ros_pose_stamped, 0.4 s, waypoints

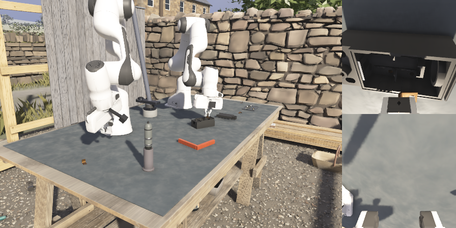R 261 -640 140, -14 29 -95, 12 -95 -30, 40. L 428 8 77, 3 -19 -98, 47 87 -15, 0. Camera 1057 -1378 490, -52 81 -27, 84 54 2
right_pose: {position: {x: 0.2611, y: -0.6404, z: 0.1402}, orientation: {x: -0.984, y: -0.072, z: 0.059, w: 0.149}}
right_gripper: {position: 0.0403}
left_pose: {position: {x: 0.4276, y: 0.0083, z: 0.0768}, orientation: {x: 0.237, y: 0.967, z: -0.089, w: 0.040}}
left_gripper: {position: 0.0003}

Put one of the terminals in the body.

right_pose: {position: {x: 0.2212, y: -0.7362, z: 0.1001}, orientation: {x: -0.991, y: 0.079, z: 0.104, w: 0.002}}
left_pose: {position: {x: 0.4278, y: 0.0080, z: 0.0771}, orientation: {x: 0.237, y: 0.967, z: -0.089, w: 0.040}}
left_gripper: {position: 0.0017}
